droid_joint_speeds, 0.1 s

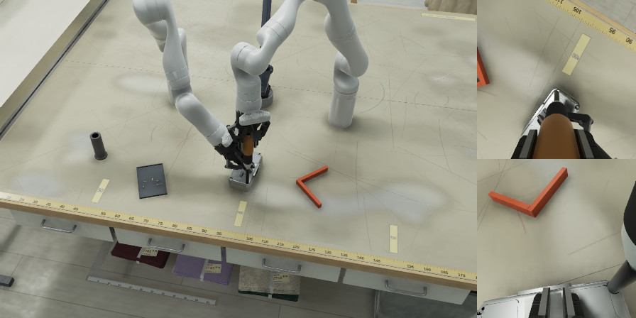R joints 12 44 -16 114 -79 26 -58, 437 32 71, 1 64 -77, 95 -25 -20, 12. L joints 37 31 5 78 -3 71 -59, 492 43 238, 1 0 -100, 47 -88 1, 36. Camera 1592 259 1328, -68 -15 -72, -21 98 -1

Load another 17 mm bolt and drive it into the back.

[0.00, 0.00, 0.00, 0.00, 0.00, 0.00, 0.00, 0.86, 0.00, 0.00, 0.00, 0.00, 0.00, 0.00, 0.00, 0.99]
